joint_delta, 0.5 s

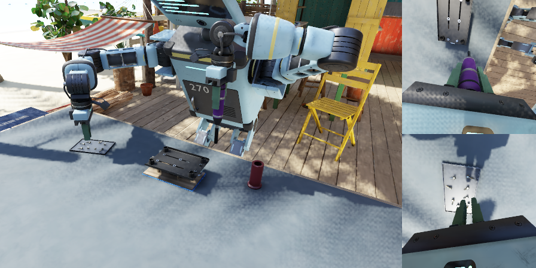R joints 113 55 -84 101 84 -91 96, 521 -313 68, -1 -3 -100, 77 64 -3, 13. L joints 153 44 -95 122 118 -92 -12, 390 166 263, 0 0 -100, -100 0 0, 33. Torso joints 340. Base. Camera 1107 476 566, -78 -40 -47, -47 88 4

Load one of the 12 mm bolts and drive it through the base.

R473505516526483488968500 L495500497502496503500467 T504 B500500500
